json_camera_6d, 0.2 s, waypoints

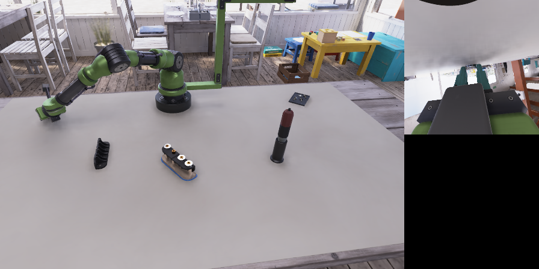R -668 -91 1087, -59 6 80, -72 40 -56, 24. Camera 604, 1 -80 -60
{"arm": {"position": [-0.668, -0.091, 1.087], "rotation": [0.356, 0.914, 0.195, -0.724, 0.402, -0.561], "gripper": 0.024}}

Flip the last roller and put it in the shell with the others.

{"arm": {"position": [-0.660, -0.096, 1.075], "rotation": [0.386, 0.910, 0.150, -0.724, 0.400, -0.562], "gripper": 0.000}}
